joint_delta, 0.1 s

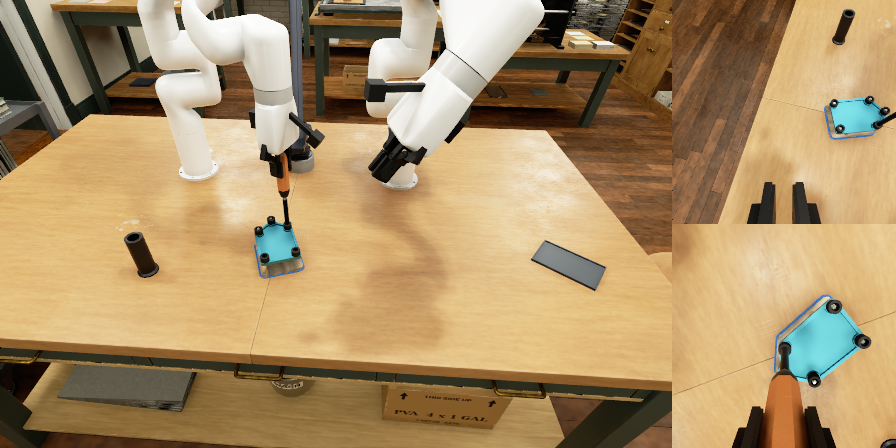R joints 21 0 27 116 0 64 -20, 374 21 992, 0 0 -100, 93 -37 0, 27. L joints -9 0 5 103 36 73 -89, 573 239 1120, 15 -56 -82, -97 -26 0, 11. Camera 1093 190 1427, -76 -5 -64, -7 100 1

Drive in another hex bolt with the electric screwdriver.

R500498500513501489500473
